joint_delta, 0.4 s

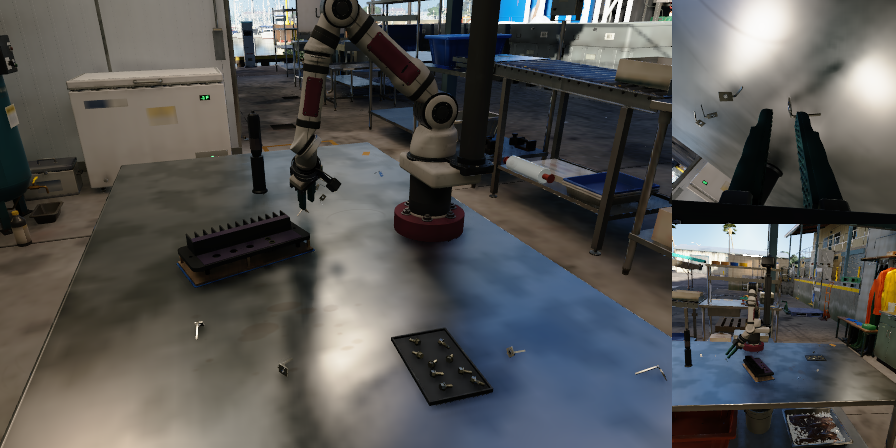R joints 7 40 130 -85 47 107, 266 -181 39, -12 -61 -79, 80 41 -43, 21. Camera 518 965 480, -25 -88 -40, -96 29 -2

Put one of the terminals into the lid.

R567467474651438463500
